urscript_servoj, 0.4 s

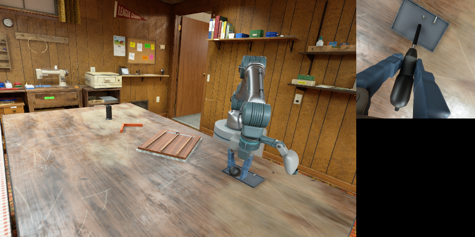R joints -34 52 65 -1 76 22, 566 361 824, -17 -13 -98, -22 97 -9, 30. Torso joints 54. Base. Camera 1193 682 1213, -64 -71 -28, -75 66 7
servoj([-0.5973, 0.9029, 1.1292, -0.0099, 1.3226, 0.3866])
rq_move(170)
set_torso([0.054])
set_base([0.000, 0.000, 0.0000])

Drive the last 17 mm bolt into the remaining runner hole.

servoj([-0.5581, 0.8616, 1.1989, 0.0967, 1.2406, 0.2162])
rq_move(194)
